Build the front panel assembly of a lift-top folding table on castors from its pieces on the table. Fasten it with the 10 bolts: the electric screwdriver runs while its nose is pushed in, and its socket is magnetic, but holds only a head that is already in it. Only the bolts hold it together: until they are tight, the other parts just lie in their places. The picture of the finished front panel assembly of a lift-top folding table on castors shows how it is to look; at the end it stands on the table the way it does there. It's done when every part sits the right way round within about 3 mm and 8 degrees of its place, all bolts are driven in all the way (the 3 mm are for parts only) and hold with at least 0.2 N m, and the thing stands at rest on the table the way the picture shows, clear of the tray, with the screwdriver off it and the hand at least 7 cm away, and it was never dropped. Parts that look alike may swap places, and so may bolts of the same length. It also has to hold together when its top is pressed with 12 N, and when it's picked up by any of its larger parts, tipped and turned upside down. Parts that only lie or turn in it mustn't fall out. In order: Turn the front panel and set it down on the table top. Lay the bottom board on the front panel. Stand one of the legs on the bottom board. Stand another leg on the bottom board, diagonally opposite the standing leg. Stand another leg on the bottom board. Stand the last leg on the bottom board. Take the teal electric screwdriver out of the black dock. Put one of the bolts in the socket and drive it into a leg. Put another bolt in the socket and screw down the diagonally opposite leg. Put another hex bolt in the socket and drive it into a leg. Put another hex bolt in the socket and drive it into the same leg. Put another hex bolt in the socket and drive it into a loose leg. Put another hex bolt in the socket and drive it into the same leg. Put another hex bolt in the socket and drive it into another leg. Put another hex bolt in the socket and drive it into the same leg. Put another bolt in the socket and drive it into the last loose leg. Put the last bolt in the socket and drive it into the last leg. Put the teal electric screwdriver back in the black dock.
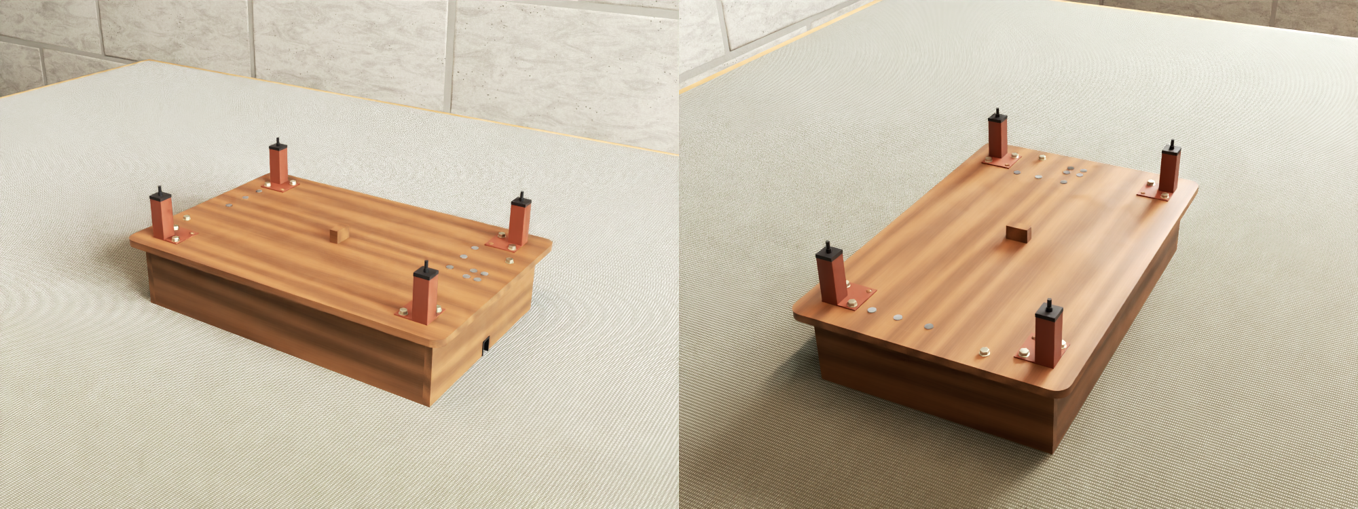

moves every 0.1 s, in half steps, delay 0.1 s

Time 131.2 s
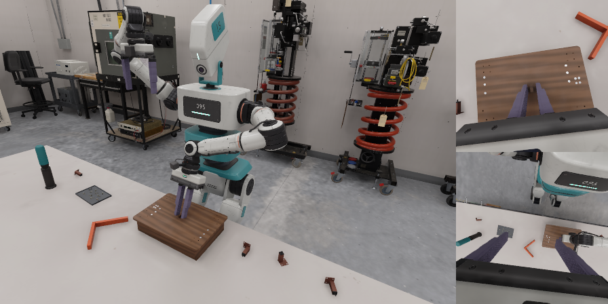C524 R416548501500600500587500451128e381517557 L461656441481594471413498550022e542568437

L510476497502498502500
L525472490506494502500
L545472480512490501500e561480507
L564480475518486503516
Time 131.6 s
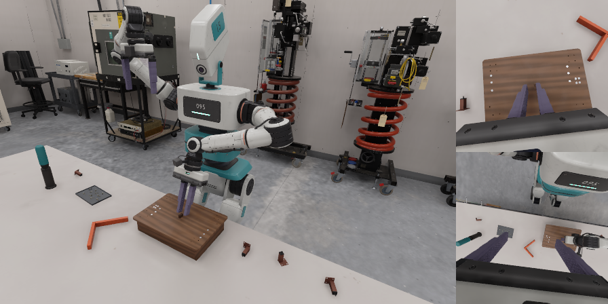C524 R416548501500600500587500451128e381517557 L465651440481595474412496547023e546566438

L580490467520482502500
L589498463524480502500
L591502458526480502500
L593504458526480500500
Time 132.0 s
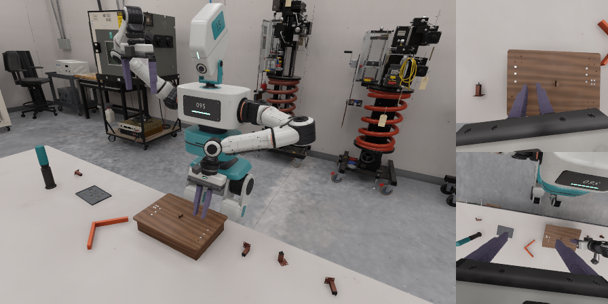C524 R416549501500600500587500451128e380516557 L483649432482598488407487533033e566565442

L595506458524480498500e561502533
L595508460524480498500
L593510460524478496500
L593512460526478494500
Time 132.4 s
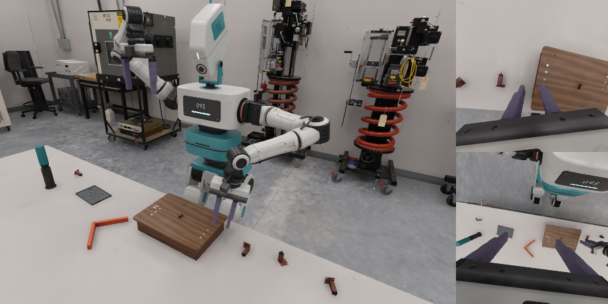C524 R416548501500600500587500451128e381516557 L504650423483598504403482515039e581567450

L593512460526480494500
L593512460524480494500
L593516462523480492500
L591518462523480490500
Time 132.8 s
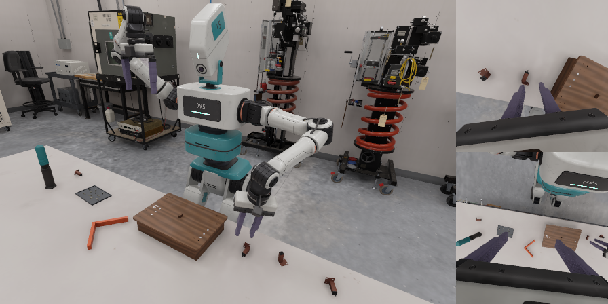C524 R416548501500600500587500451128e381516557 L524653413485597520401485497039e586569453

L587522463521480490500e474504482
Re500500500 L583524463521482490500
L577524466519484490500e458516473
L566522471515486491500
